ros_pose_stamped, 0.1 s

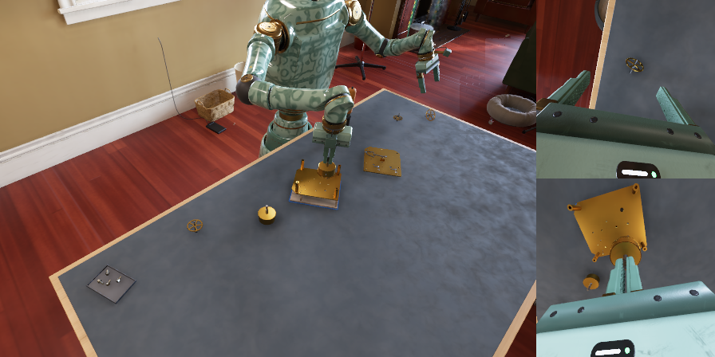R 545 -393 188, -1 1 -100, 83 56 0, 5. L 481 398 155, 39 14 -91, 2 -99 -14, 110. Base. Camera 1032 -1094 866, -55 49 -68, 67 74 0
right_pose: {position: {x: 0.5446, y: -0.3933, z: 0.1883}, orientation: {x: -0.468, y: -0.883, z: -0.001, w: 0.004}}
right_gripper: {position: 0.0052}
left_pose: {position: {x: 0.4812, y: 0.3978, z: 0.1554}, orientation: {x: -0.978, y: 0.003, z: -0.198, w: 0.070}}
left_gripper: {position: 0.1100}
base: {forward: 0.0000, left: 0.0000, turn_left: 0.000}

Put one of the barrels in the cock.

right_pose: {position: {x: 0.5472, y: -0.3875, z: 0.1693}, orientation: {x: -0.466, y: -0.885, z: -0.001, w: 0.003}}
right_gripper: {position: 0.0000}
left_pose: {position: {x: 0.4811, y: 0.3978, z: 0.1554}, orientation: {x: -0.978, y: 0.003, z: -0.198, w: 0.070}}
base: {forward: 0.0000, left: 0.0001, turn_left: 0.000}
